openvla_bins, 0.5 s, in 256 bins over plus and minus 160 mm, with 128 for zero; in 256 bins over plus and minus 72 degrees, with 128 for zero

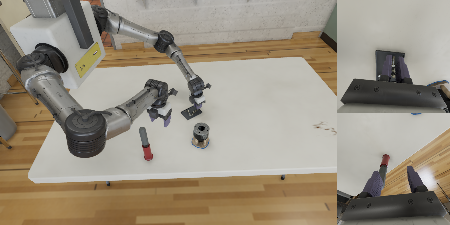R -37 32 915, 7 69 72, 86 33 -40, 60. L 183 -43 1272, 18 63 75, 47 62 -63, 13. Base. Camera 940, -6 -69 -72

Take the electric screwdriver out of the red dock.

67 133 109 128 127 126 152 128 128 128 128 128 128 36 128 128 128
